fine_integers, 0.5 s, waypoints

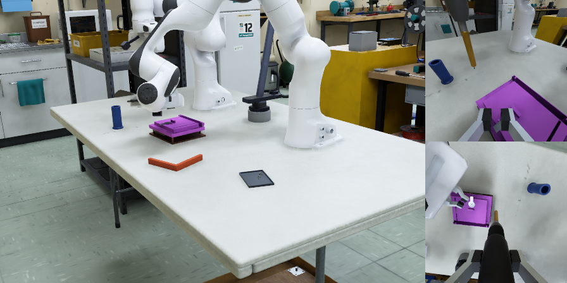R 456 -127 302, -1 0 -100, 21 -98 -1, 34. L 467 -14 141, -49 -80 -35, -85 52 0, 12. Camera 1186 1632 555, -48 -82 -31, -86 51 -4
45598,-12682,30174,-31193,-3266,144,3399,46725,-1422,14120,9750,-17341,6745,1177

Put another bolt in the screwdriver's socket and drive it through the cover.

45801,-4384,29034,-31212,-3056,59,2410,43628,10362,13880,10321,-19578,5543,1084
